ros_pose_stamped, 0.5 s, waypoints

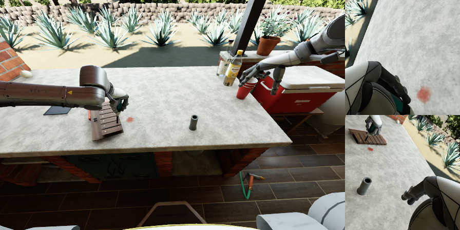R 540 -379 280, 0 0 -100, 64 77 0, 104, tips 9 -10 133, 26 112 135, 7 112 136, -11 43 71. L 589 257 135, -1 37 -93, -84 50 20, 21, tips 16 -31 133, 25 -64 134, 6 -74 135, -11 -66 130. Base. Camera 136 -4 551, 69 -3 -72, -4 -100 0
right_pose: {position: {x: 0.5397, y: -0.3789, z: 0.2802}, orientation: {x: -0.342, y: -0.940, z: 0.001, w: 0.002}}
right_gripper: {position: 0.1037}
right_thumb: {thumb_x: 0.0088, thumb_y: -0.0098, thumb_z: 0.1331}
right_index: {index_x: 0.0258, index_y: 0.1123, index_z: 0.1349}
right_middle: {middle_x: 0.0071, middle_y: 0.1122, middle_z: 0.1357}
right_ring: {ring_x: -0.0111, ring_y: 0.0434, ring_z: 0.0711}
left_pose: {position: {x: 0.5894, y: 0.2569, z: 0.1352}, orientation: {x: -0.474, y: 0.860, z: 0.166, w: 0.087}}
left_gripper: {position: 0.0213}
left_thumb: {thumb_x: 0.0155, thumb_y: -0.0315, thumb_z: 0.1328}
left_index: {index_x: 0.0254, index_y: -0.0636, index_z: 0.1340}
left_middle: {middle_x: 0.0063, middle_y: -0.0744, middle_z: 0.1352}
left_ring: {ring_x: -0.0113, ring_y: -0.0656, ring_z: 0.1305}
base: {forward: 0.0000, left: 0.0000, turn_left: 0.000}

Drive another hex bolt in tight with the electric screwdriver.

right_pose: {position: {x: 0.5387, y: -0.3783, z: 0.2810}, orientation: {x: -0.342, y: -0.940, z: 0.001, w: 0.001}}
right_gripper: {position: 0.1032}
right_thumb: {thumb_x: 0.0092, thumb_y: -0.0098, thumb_z: 0.1337}
right_index: {index_x: 0.0260, index_y: 0.1124, index_z: 0.1346}
right_middle: {middle_x: 0.0071, middle_y: 0.1124, middle_z: 0.1356}
right_ring: {ring_x: -0.0111, ring_y: 0.0431, ring_z: 0.0703}
left_pose: {position: {x: 0.5635, y: 0.2744, z: 0.1630}, orientation: {x: -0.481, y: 0.875, z: 0.044, w: 0.040}}
left_gripper: {position: 0.0060}
left_thumb: {thumb_x: 0.0076, thumb_y: -0.0565, thumb_z: 0.1237}
left_index: {index_x: 0.0249, index_y: -0.0618, index_z: 0.1335}
left_middle: {middle_x: 0.0060, middle_y: -0.0565, middle_z: 0.1275}
left_ring: {ring_x: -0.0105, ring_y: -0.0612, ring_z: 0.1291}
base: {forward: 0.0000, left: 0.0001, turn_left: 0.000}
